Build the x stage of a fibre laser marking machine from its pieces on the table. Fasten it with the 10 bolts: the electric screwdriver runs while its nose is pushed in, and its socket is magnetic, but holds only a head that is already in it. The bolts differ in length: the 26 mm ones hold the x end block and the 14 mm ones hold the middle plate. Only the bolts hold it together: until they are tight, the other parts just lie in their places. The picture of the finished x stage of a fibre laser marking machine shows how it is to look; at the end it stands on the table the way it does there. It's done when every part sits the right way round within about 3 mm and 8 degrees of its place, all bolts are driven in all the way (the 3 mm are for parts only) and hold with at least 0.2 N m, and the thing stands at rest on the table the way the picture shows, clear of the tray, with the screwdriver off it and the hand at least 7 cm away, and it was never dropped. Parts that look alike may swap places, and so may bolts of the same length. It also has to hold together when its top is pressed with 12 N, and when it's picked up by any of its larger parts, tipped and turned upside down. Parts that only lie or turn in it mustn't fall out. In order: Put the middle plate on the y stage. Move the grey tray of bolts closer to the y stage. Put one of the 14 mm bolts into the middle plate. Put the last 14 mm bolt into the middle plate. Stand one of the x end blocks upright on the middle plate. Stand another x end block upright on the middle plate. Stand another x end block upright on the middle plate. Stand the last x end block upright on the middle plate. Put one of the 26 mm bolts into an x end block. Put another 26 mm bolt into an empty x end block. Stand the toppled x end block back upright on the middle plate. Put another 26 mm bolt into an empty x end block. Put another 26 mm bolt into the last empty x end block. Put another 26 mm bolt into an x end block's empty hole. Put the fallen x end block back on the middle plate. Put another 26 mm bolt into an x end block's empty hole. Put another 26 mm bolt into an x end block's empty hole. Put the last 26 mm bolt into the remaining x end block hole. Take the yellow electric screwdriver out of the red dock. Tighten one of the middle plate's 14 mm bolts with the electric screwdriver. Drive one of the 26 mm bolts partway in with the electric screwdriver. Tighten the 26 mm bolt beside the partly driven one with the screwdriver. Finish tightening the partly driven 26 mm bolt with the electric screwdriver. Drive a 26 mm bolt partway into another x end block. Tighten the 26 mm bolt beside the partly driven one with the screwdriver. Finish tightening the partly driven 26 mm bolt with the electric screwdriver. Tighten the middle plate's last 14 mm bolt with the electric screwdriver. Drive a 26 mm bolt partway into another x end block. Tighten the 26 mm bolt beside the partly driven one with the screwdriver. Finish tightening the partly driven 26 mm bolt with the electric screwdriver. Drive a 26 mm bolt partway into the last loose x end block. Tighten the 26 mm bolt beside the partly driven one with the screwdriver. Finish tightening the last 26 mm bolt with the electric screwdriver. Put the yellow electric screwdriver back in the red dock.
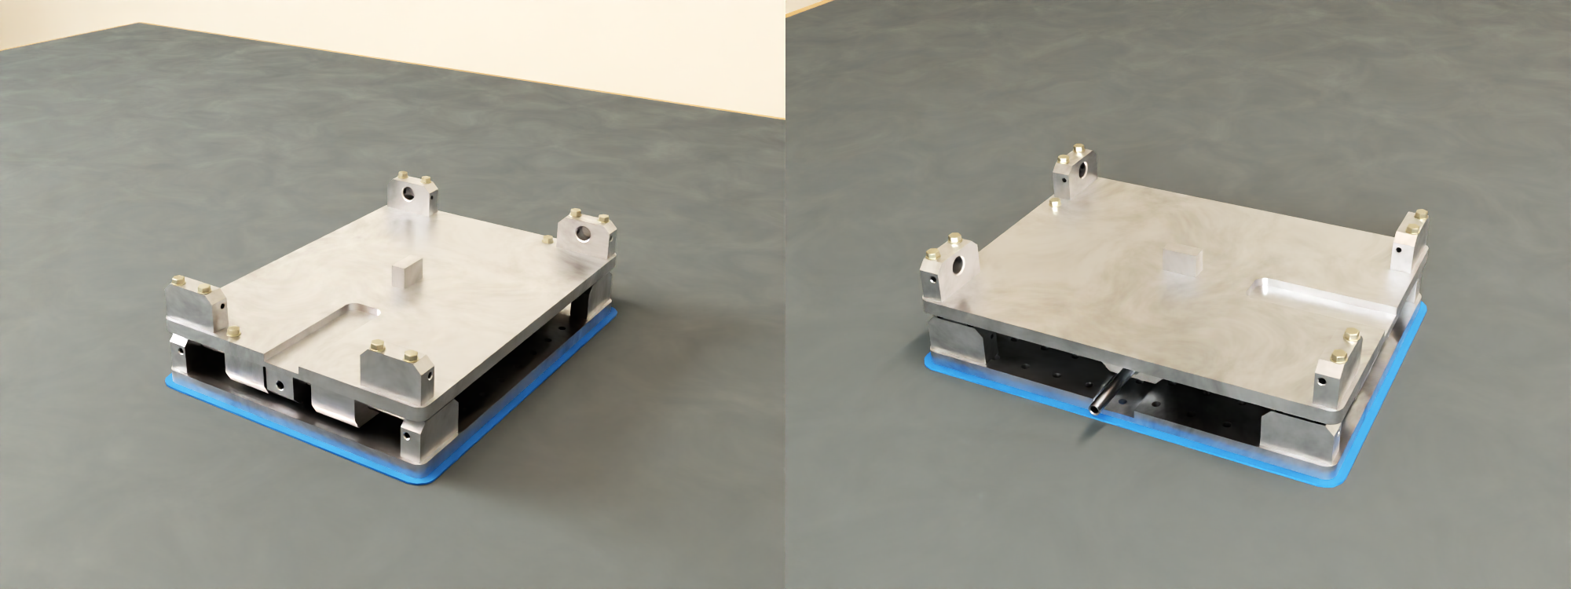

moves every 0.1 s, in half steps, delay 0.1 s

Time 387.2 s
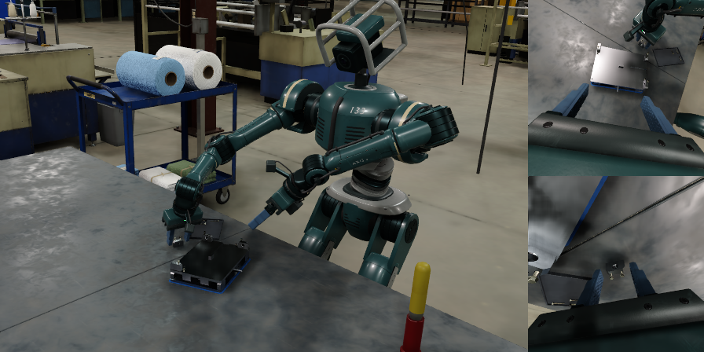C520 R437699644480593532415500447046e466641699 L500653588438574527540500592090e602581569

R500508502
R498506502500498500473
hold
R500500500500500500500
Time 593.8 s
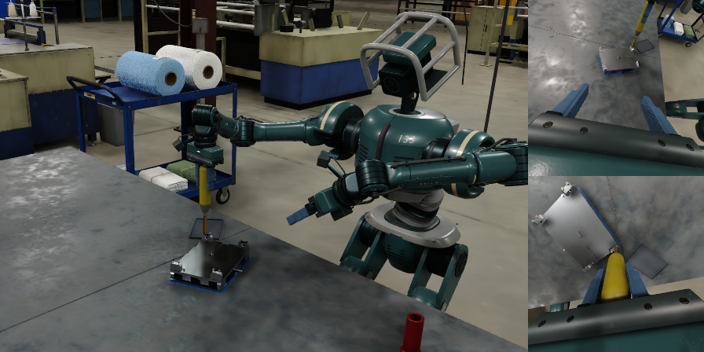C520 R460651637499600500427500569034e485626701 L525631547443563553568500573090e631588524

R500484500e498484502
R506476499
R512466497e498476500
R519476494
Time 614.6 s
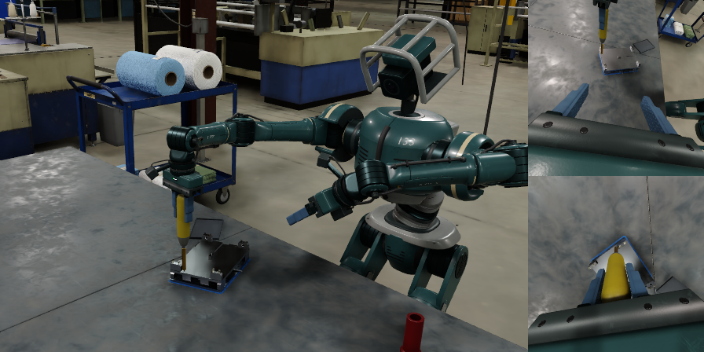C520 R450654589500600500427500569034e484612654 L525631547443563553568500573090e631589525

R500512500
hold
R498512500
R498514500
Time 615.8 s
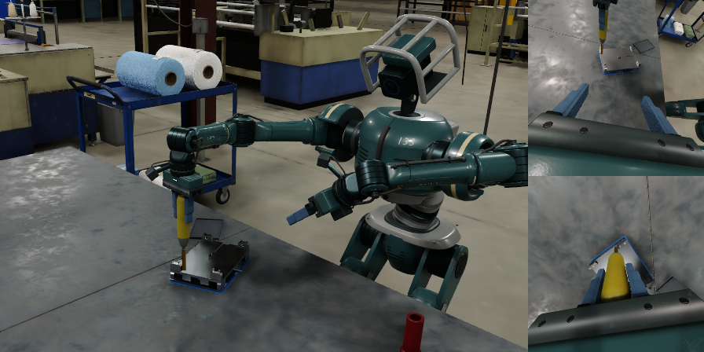C520 R450655589500600500427500569034e484612654 L525631547443563553568500573090e631589525

hold
R498514500
hold
hold
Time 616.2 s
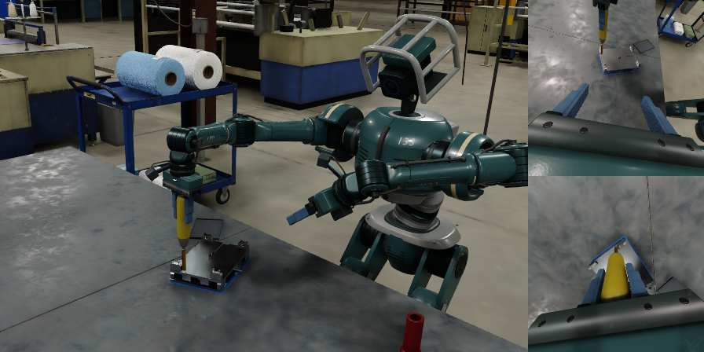C520 R450655589500600500428500569034e484612654 L525631547443563553568500573090e631589525

hold
R500514500
hold
hold
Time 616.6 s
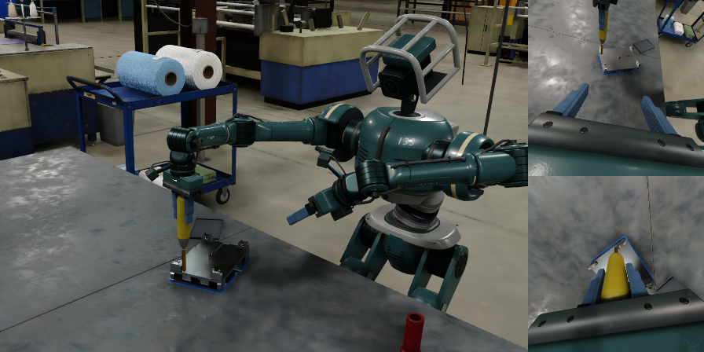C520 R450655589499600500427500569034e484612654 L525631547443563553568500573090e631589525

hold
R498514500
hold
hold
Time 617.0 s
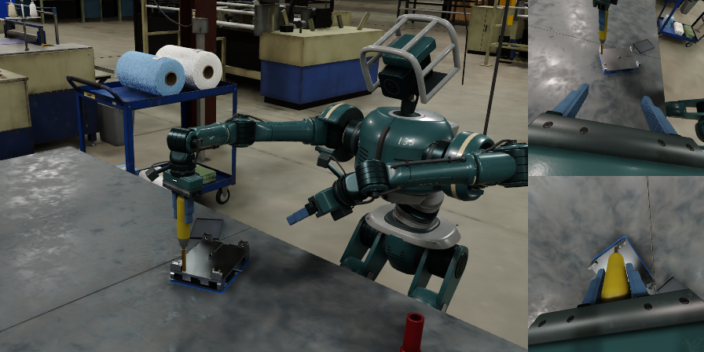C520 R450655589500600500428500569034e484612654 L525631547443563553568500573090e631589525

hold
hold
R500514500
hold
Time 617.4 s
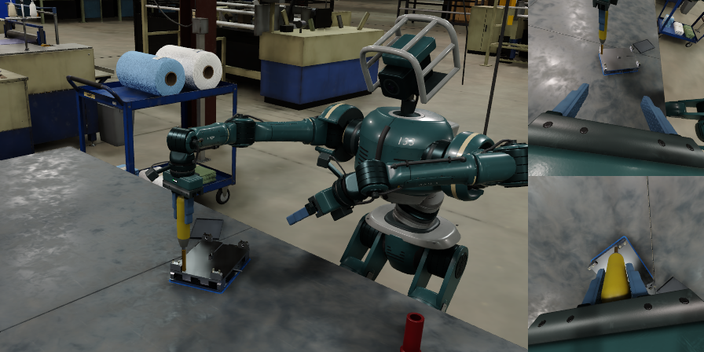C520 R450655589500600500428500569034e484612654 L525631547443563553568500573090e631589525

R498514500
hold
hold
R500514500
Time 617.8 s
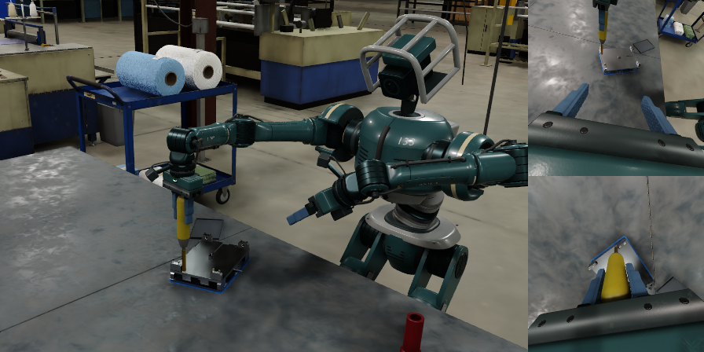C520 R450656589500600500428500569034e484612654 L525631547443563553568500573090e631589525

hold
hold
R498514500
hold
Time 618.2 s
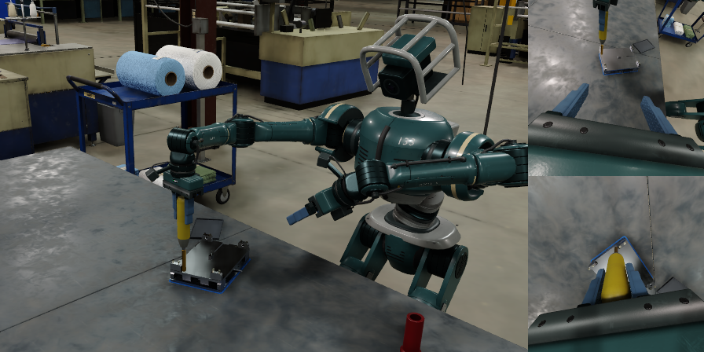C520 R450656589499600500427500569034e484612654 L525631547443563553568500573090e631589525

hold
R500514500
hold
R498514500
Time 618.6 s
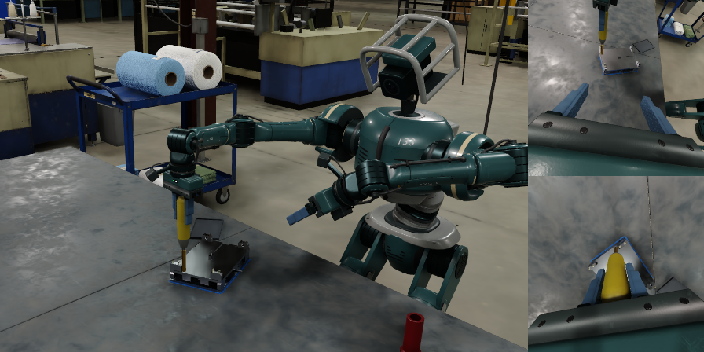C520 R450656589499600500427499569034e484612654 L525631547443563553568500573090e631589525

hold
hold
R500516500
hold
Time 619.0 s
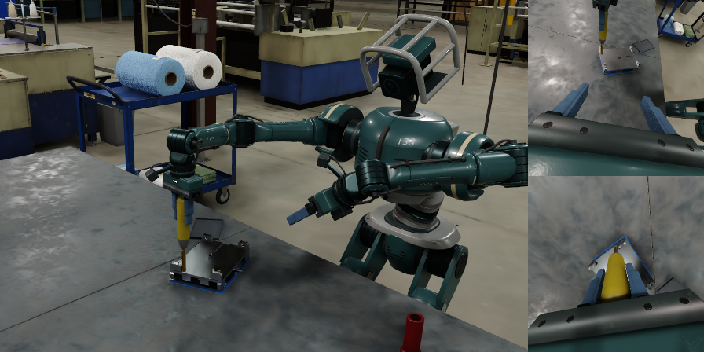C520 R450656589500600500428500569034e484612654 L525631547443563553568500573090e631589525

hold
R498514500
hold
hold
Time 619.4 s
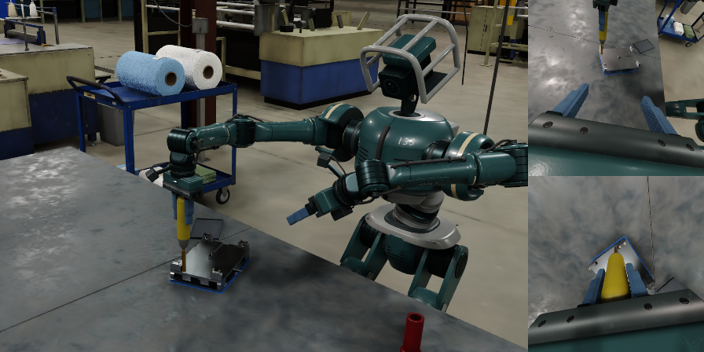C520 R450656589500600500427500569034e484612654 L525631547443563553568500573090e631589525

Re500516502
hold
hold
hold
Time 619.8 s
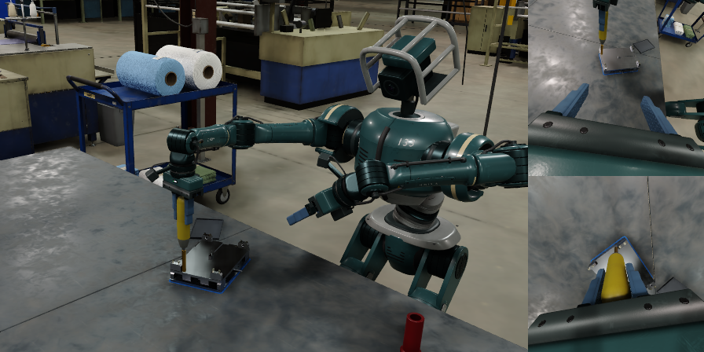C520 R450656589500600500427500569034e484614654 L525631547443563553568500573090e631589525

hold
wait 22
R498510500
R498504500
R498492502
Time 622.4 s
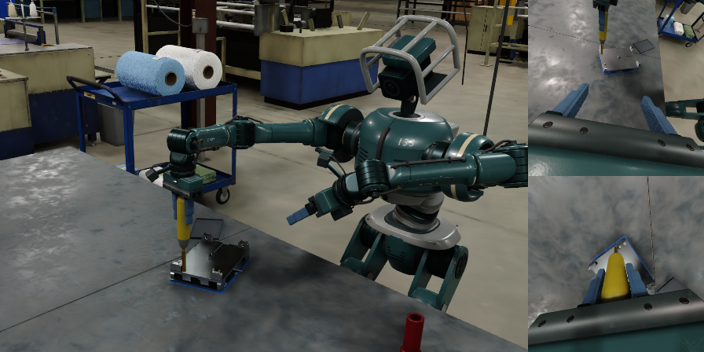C520 R450656589500600500428500569034e484614654 L525631547443563553568500573090e631589525

R500482502
R500476500
R500464500
R500464500
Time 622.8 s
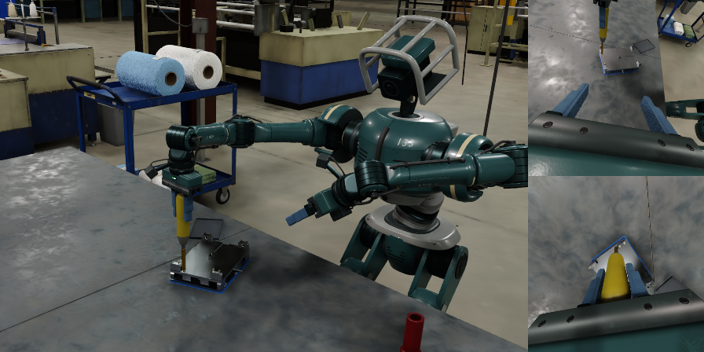C520 R450653589500600500428500569034e484612654 L525631547443563553568500573090e631589525

R496466502
R487472505
R485478505
R487490505
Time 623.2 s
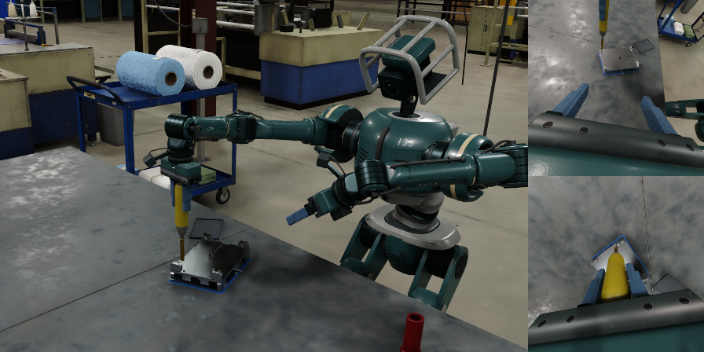C520 R448646589500600500428500569034e485608652 L525631547443563553568500573090e631589525

R494498503
R498500502
hold
R500498500
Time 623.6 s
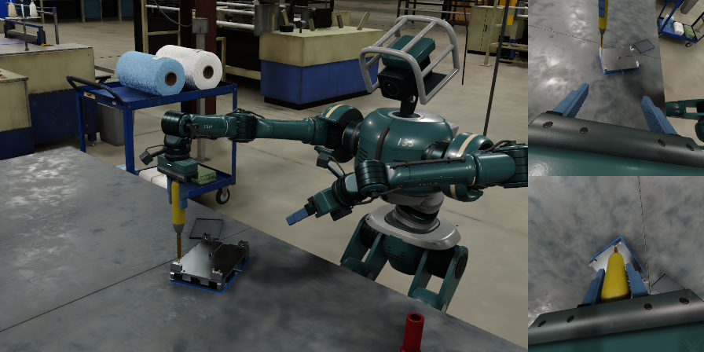C520 R447645590500600500428500569034e485608651 L525631547443563553568500573090e631589525

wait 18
R500500500
R498506498
R496510498
R498508498
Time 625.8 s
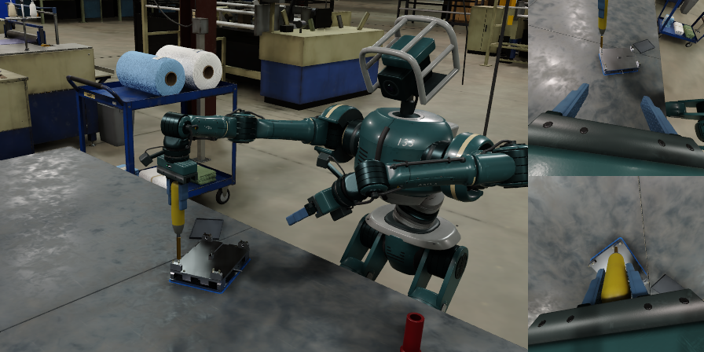C520 R446646590500600500428500569034e485608651 L525631547443563553568500573090e631589525

R500504500
hold
hold
R500500500
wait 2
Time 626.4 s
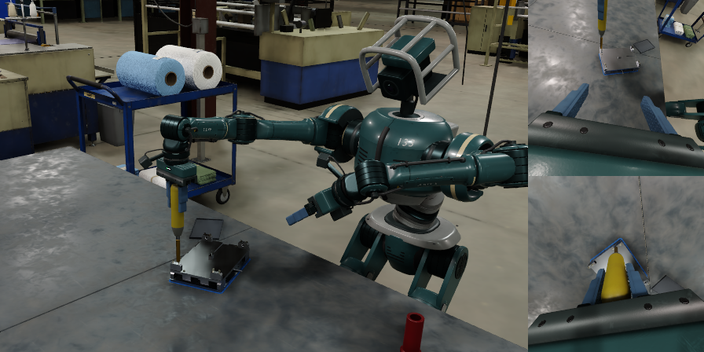C520 R446648590500600500428500569034e485609651 L525631547443563553568500573090e631589525

hold
hold
hold
hold
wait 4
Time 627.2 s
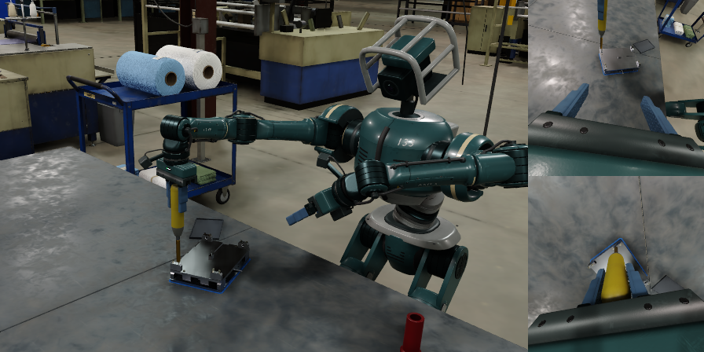C520 R446648590500600500428500569034e485609651 L525631547443563553568500573090e631589525

hold
hold
hold
hold
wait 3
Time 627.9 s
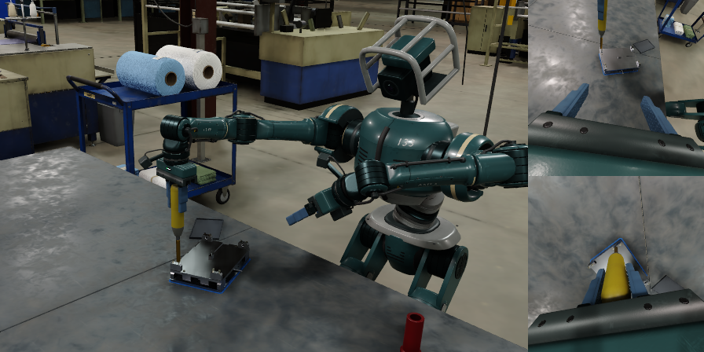C520 R446648590500600500428500569034e485609651 L525631547443563553568500573090e631589525

hold
R502500502
R502498502
R502498502
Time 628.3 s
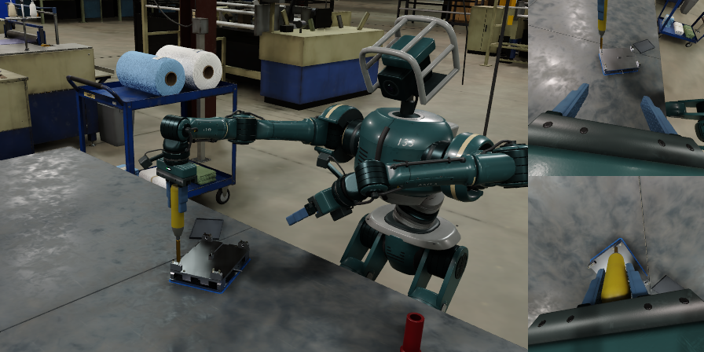C520 R446648590500600500428500569034e485609651 L525631547443563553568500573090e631589525

R502498500
R502498500
hold
hold
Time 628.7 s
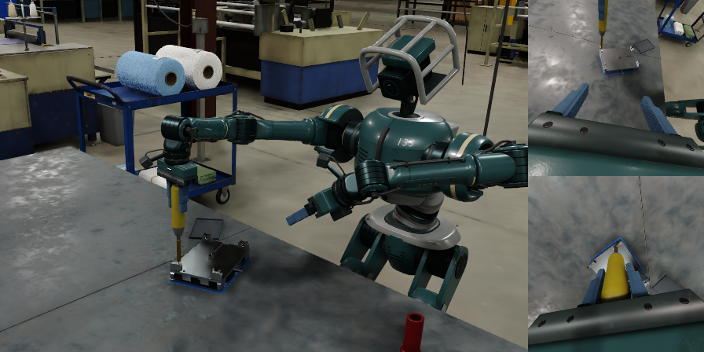C520 R447648590500600500428500569034e485609652 L525631547443563553568500573090e631589525

hold
hold
hold
hold
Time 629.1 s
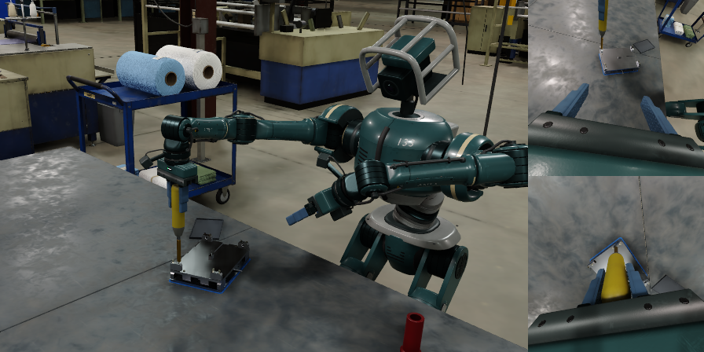C520 R447648590500600500428500569034e485609652 L525631547443563553568500573090e631589525

hold
hold
hold
hold
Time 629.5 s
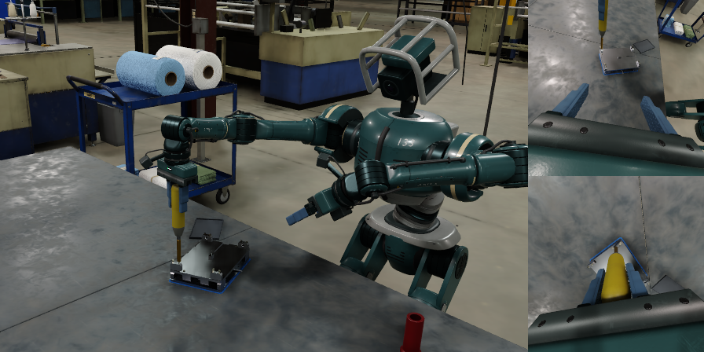C520 R447648590500600500428500569034e485609652 L525631547443563553568500573090e631589525

hold
hold
hold
hold
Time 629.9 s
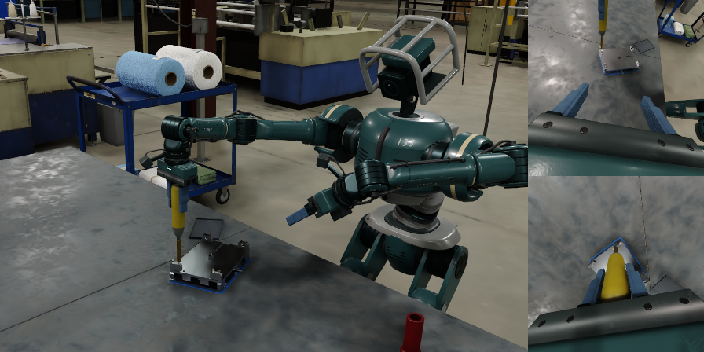C520 R447648590500600500428500569034e485609652 L525631547443563553568500573090e631589525

hold
hold
hold
hold
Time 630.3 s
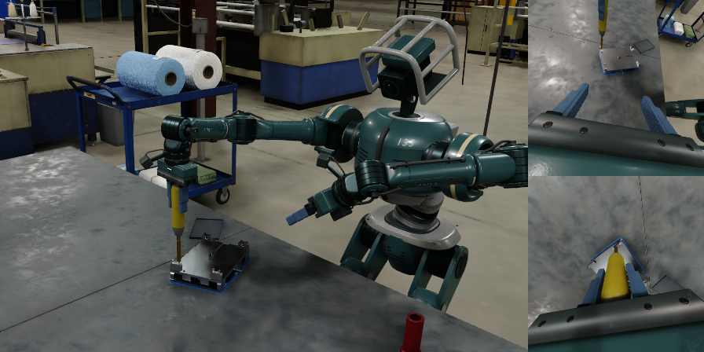C520 R447648590500600500428500569034e485609652 L525631547443563553568500573090e631589525

R500504500
R500510500
R500514498
R498510500
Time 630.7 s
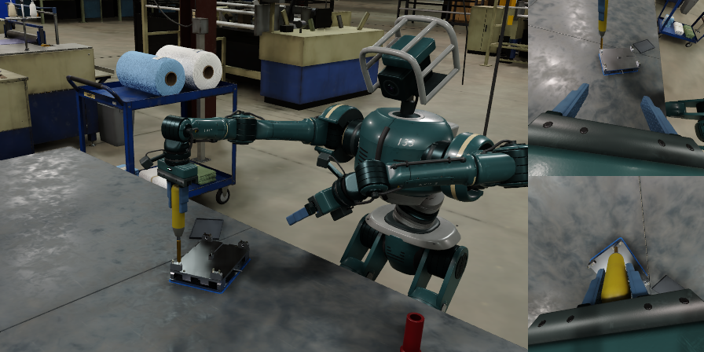C520 R447649590499600500428500569034e485610652 L525631547443563553568500573090e631589525

R498510500
hold
R500510498
R498512498
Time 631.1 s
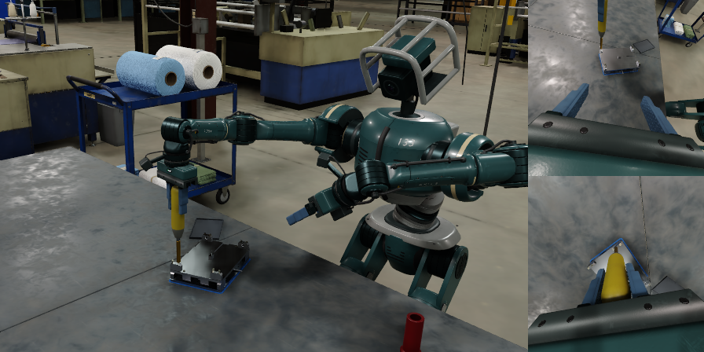C520 R446649590500600500428500569034e485610651 L525631547443563553568500573090e631589525

hold
hold
hold
R500512500
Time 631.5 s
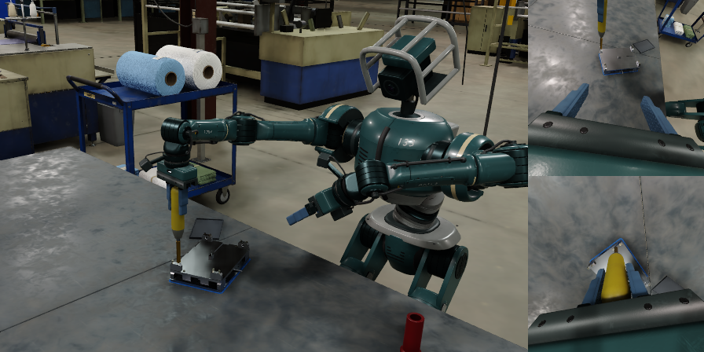C520 R446649589500600500427499569034e485610651 L525631547443563553568500573090e631589525

hold
hold
R500512502
hold
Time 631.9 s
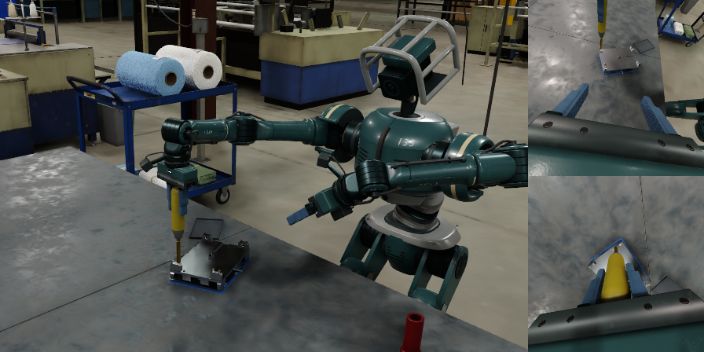C520 R447650589499600500427499569034e485610651 L525631547443563553568500573090e631589525

R498512502
hold
R496514500
hold
